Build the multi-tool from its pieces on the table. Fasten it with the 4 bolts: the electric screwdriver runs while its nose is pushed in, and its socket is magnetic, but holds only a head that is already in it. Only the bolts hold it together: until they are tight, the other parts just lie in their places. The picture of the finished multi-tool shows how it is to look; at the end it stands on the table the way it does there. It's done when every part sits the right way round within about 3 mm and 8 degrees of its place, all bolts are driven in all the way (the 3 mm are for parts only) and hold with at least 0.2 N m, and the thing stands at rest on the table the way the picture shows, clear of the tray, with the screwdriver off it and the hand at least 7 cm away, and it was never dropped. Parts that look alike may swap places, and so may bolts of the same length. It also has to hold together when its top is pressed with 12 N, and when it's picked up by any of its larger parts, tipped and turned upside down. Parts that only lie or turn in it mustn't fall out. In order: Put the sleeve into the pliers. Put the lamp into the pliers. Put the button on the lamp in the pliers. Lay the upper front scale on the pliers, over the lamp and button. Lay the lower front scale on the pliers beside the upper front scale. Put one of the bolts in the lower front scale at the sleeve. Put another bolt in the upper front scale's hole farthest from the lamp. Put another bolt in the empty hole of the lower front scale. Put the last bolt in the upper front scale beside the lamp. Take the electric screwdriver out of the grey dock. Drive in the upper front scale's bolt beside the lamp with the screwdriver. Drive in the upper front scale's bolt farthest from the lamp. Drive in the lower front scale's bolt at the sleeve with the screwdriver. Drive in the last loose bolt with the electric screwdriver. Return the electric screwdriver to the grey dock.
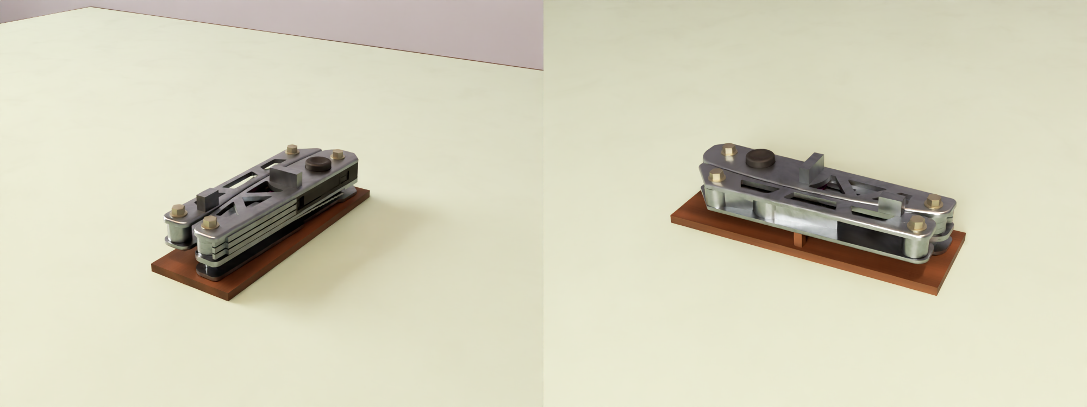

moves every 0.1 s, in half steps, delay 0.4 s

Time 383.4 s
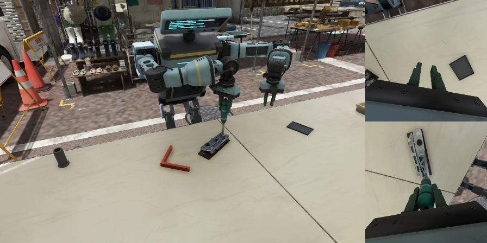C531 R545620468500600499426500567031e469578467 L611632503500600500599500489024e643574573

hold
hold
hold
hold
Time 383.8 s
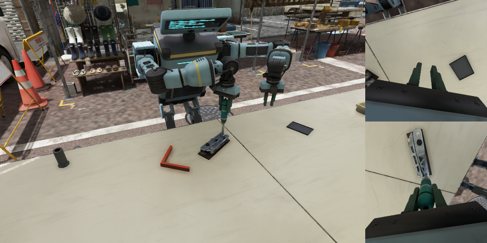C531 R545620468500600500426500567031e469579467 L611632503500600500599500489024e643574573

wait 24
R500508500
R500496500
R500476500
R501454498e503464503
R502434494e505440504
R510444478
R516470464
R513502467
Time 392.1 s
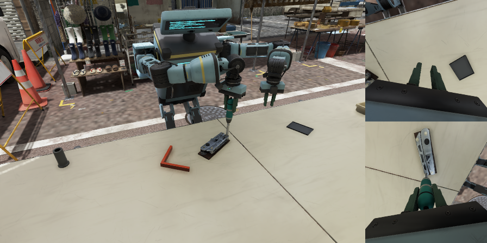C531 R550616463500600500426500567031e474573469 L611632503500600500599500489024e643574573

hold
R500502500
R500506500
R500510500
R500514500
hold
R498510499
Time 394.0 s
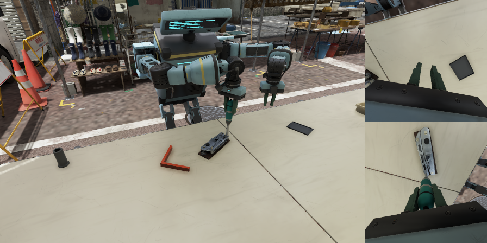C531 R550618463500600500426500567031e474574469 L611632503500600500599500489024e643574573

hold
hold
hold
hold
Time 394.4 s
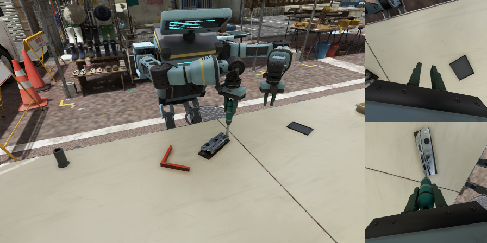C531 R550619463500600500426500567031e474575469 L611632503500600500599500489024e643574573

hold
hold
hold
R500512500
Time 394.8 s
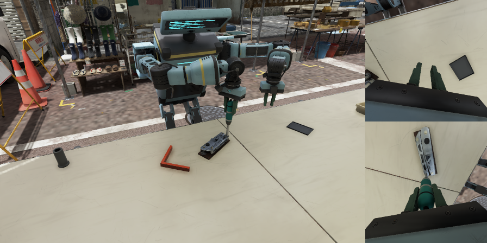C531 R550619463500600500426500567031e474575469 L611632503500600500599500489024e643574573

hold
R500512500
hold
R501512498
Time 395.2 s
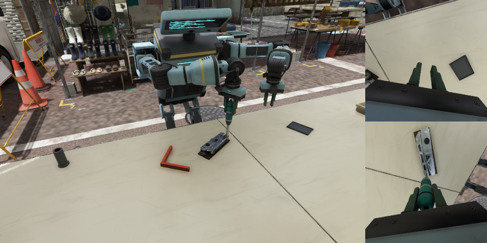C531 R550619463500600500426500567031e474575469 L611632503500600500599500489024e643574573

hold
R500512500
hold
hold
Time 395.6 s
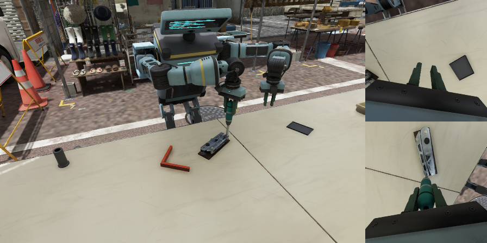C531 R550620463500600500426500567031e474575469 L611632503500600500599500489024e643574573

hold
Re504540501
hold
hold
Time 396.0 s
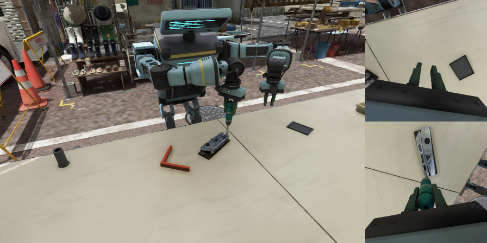C531 R550620463500600500425500567031e474575469 L611632503500600500599500489024e643574573

hold
hold
hold
hold
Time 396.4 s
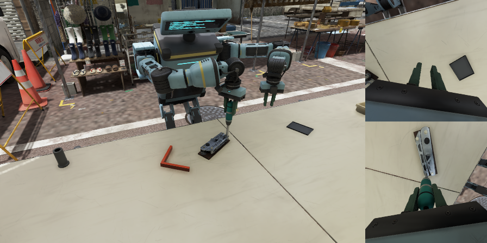C531 R550620463500600500426500567031e475579469 L611632503500600500599500488024e643574573

hold
hold
hold
hold
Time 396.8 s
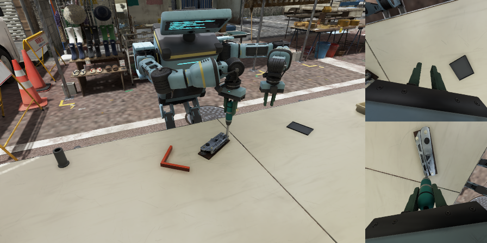C531 R550620463500600500426500567031e475579469 L611632503500600500599500489024e643574573

hold
hold
hold
hold
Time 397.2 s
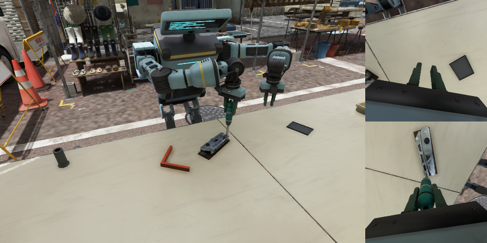C531 R550620463500600500426500567031e475579469 L611632503500600500599500489024e643574573

hold
hold
hold
hold
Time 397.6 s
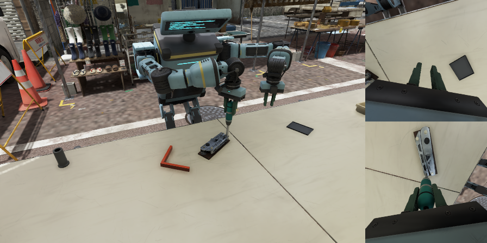C531 R550620463500600500426500567031e475579469 L611632503500600500599500489024e643574573

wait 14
R500508500
R500490500
R495470496
R483456479e487468494
R467448458e472450490 Le500496500
R448458440
R435474430
R431492427
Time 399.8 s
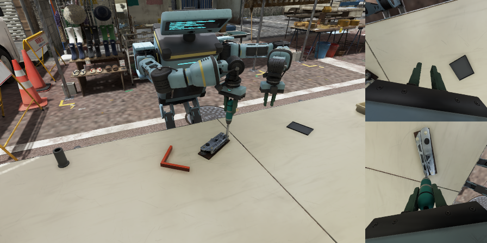C531 R549616462500600500426500567031e474576469 L611632503500600500599500489024e643575573

R434500429e449496487
R443508439
R459516452
R475524470
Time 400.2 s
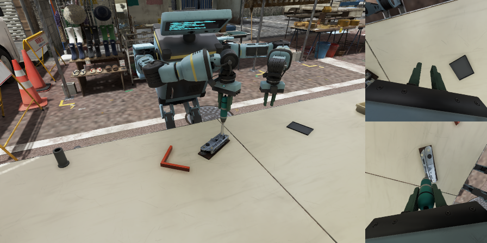C531 R537608449500600500426500567031e463572465 L611632503500600500599500488024e643574573

R488518486
R495510496
hold
hold
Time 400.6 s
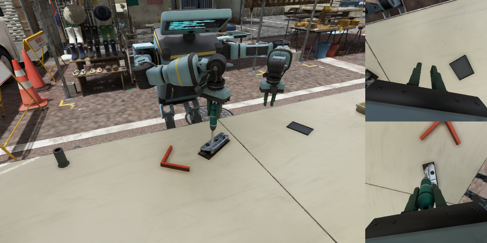C531 R526611436500600500426500567031e456573464 L611632503500600500599500489024e643574573

hold
hold
hold
hold
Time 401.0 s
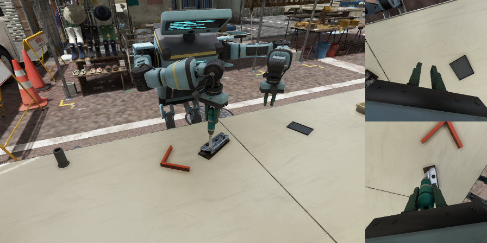C531 R526613435500600500426500567031e455574463 L611632503500600500599500489024e643574573

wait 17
R503500503
R503502505
R507504508
R508504509
R508504509
R506504505
R503504503
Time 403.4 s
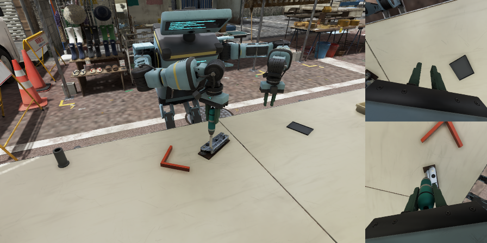C531 R526614436500600500426500567031e456574464 L611632503500600500599500489024e643574573

R500504500
hold
R500500500
hold
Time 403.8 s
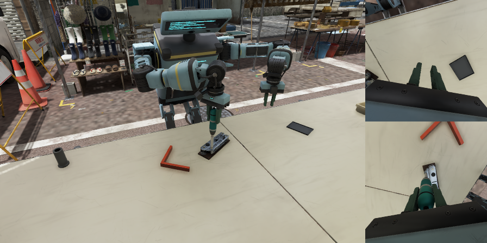C531 R528615438500600500426500567031e457575464 L611632503500600500599500489024e643574573

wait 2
R500500500
R500506500
R500510500
R500514500
R500514500
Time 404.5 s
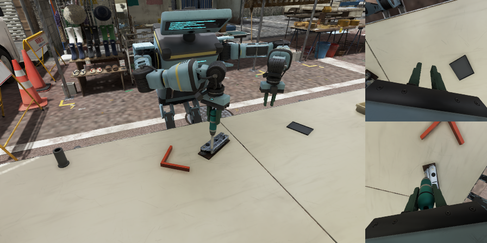C531 R528616438500600500426500567031e456575464 L611632503500600500599500489024e643574573

R500512500
R500512500
R500514500
hold
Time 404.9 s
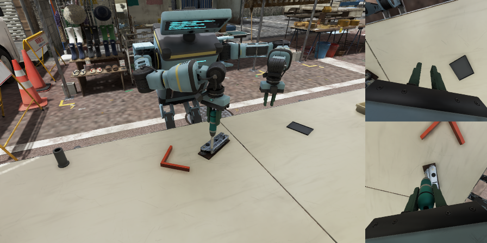C531 R528617437500600499426500567031e457576464 L611632503500600500599500489024e643574573

R500510500
R500512500
R500512500
R500512500
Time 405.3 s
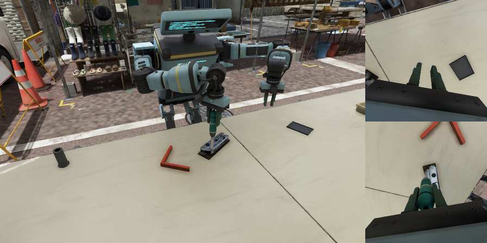C531 R528618437500600500426500567031e457576464 L611632503500600500599500489024e643574573

R500512500
R500512500
R500514500
hold
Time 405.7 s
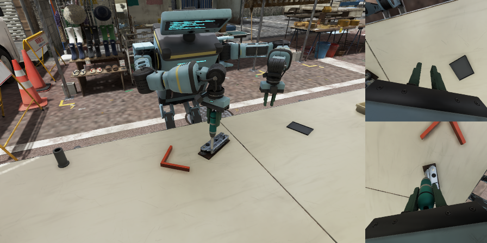C531 R528619437500600500426500567031e457577464 L611632503500600500599500489024e643574573

hold
hold
hold
R500512500
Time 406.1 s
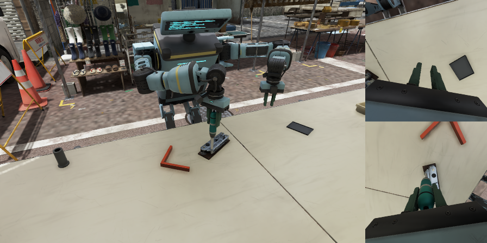C531 R528619437500600500426500567031e456577464 L611632503500600500599500489024e643574573

hold
hold
Re522590510
hold
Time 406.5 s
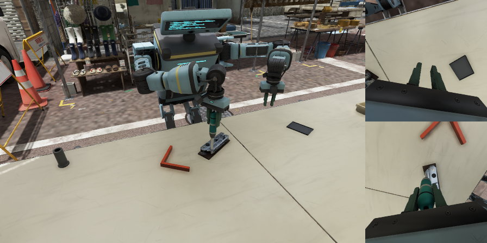C531 R528619437500600500426500567031e456577464 L611632503500600500599500489024e643574573

R497516497
R498514499
hold
R500514500
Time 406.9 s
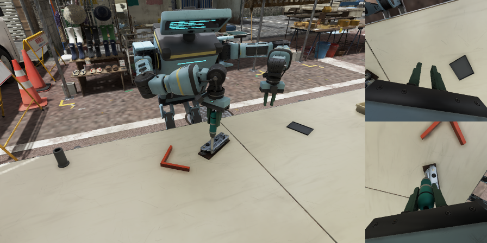C531 R528619438499600499425500567031e459586465 L611632503500600500599500489024e643573573

hold
hold
hold
hold
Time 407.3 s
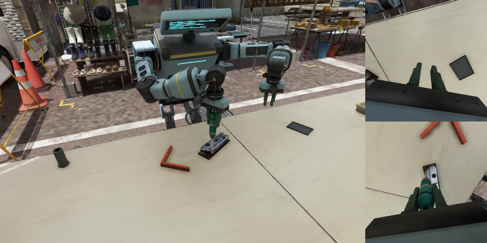C531 R528620437500600499426500567031e459588465 L611632503500600500599500489024e643573573

hold
hold
Re509530508
hold
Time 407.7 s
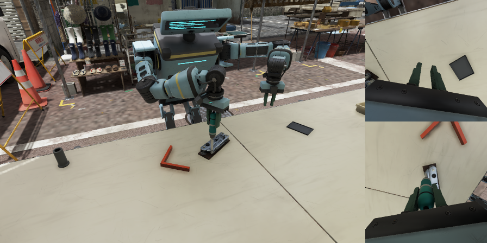C531 R528620437500600500425500567031e459588465 L611632503500600500599500489024e643573573

hold
hold
hold
hold
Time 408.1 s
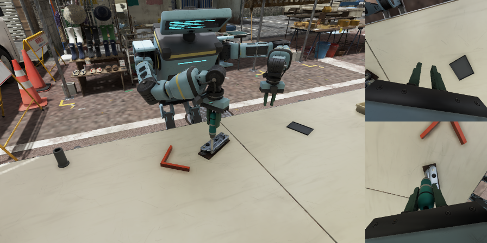C531 R528620437500600499426500567031e461591466 L611632503500600500599500489024e643573573

hold
hold
hold
hold
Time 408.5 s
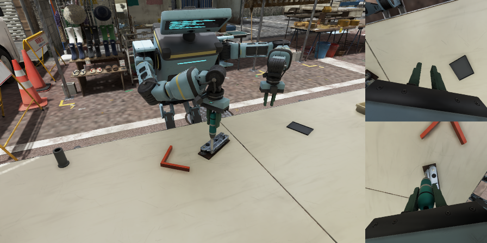C531 R528620437500600500426500567031e461591466 L611632503500600500599500489024e643573573

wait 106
R500510500
R500494500e497488497
R496476499e491468492
R470464499e463460488
R437456498e433454485
R413464497e408454487
R400478494e394454492 Le500506500
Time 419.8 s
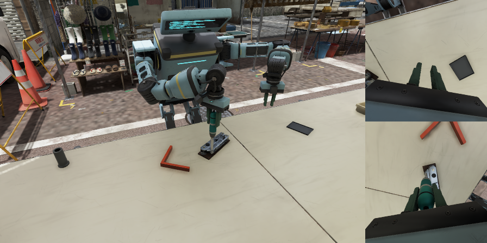C531 R528618437500600500426500567031e460588465 L611632503500600500599500489024e643573573

R395484493e389450501
R393490493e392452511
R391482492e397458520
R390486494 Le500502500
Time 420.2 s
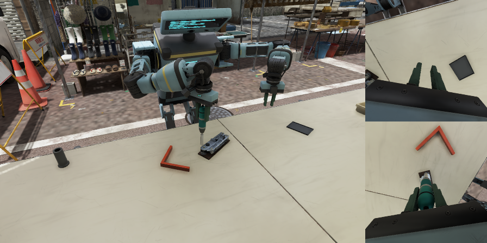C531 R510610436500600499426501567031e441578462 L611632503500600500599500488024e643573573

R394488492e412494527
R393498493
R394488492
R391496495
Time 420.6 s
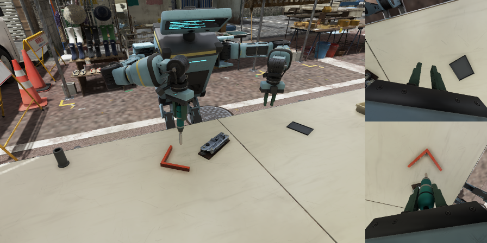C531 R487607435500600499426501567031e418571466 L611631503500600499599500488024e643573573

R394492495
R397492494
R398492493e439498544
R395490493
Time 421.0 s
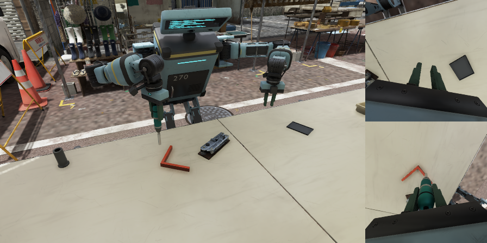C531 R463607433500600500426500567031e400572473 L611632503500600500599500489024e643573573

R394490495
R394492495
R396494496
R396494496
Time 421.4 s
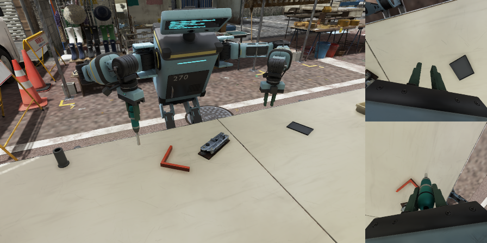C531 R440606432500600500426500567031e386572483 L611632503500600500599500489024e643574573

R396494496
R394496495
R393496493
R393498493
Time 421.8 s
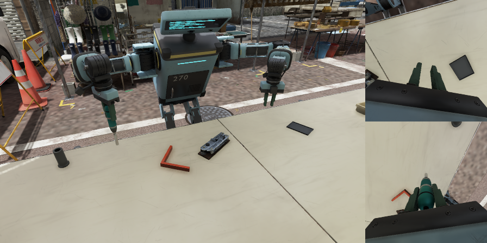C531 R417604431500600500426500567031e377574493 L611632503500600500599500488024e643574573

R394496492
R394494492e492492514
R394492495
R397494494
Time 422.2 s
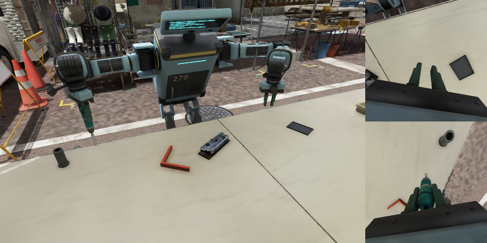C531 R393604430500600501426500567031e372574499 L611632503500600500599500489024e643574573

R410500494
R427500495
R448500494
R468500495
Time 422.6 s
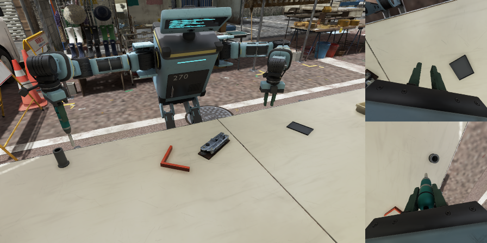C531 R370603428501600501426500567031e371573501 L611632503500600500599500489024e643573573

R487500497
hold
R500498500
hold
